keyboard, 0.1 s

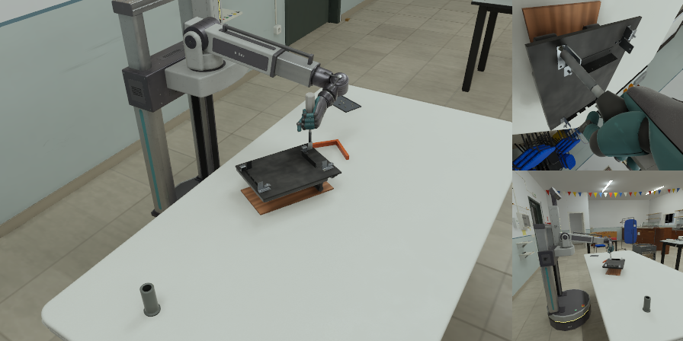R 99 894 1582, -98 18 -10, 17 42 -89, 0, tips 37 65 102, 19 31 74, 5 29 74, -8 26 69, -21 27 69. Base. Camera 1103, -3 57 82, 100 4 0

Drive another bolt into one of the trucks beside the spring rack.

> r8 w2
